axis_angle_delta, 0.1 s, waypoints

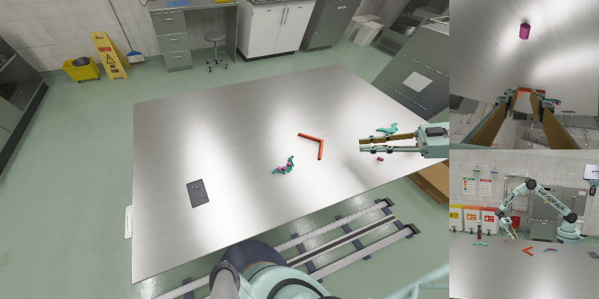R 783 -18 87, -20 78 -59, -97 -24 1, 36. Base. Head 38 56. Camera 36 254 666, 44 35 -83, 62 -79 0

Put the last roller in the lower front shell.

position: 1.6 -1.3 -2.0; rotation: 0.82 0.09 -0.56 5.7; gripper: 3.5
base: 0.0 0.0 0.0
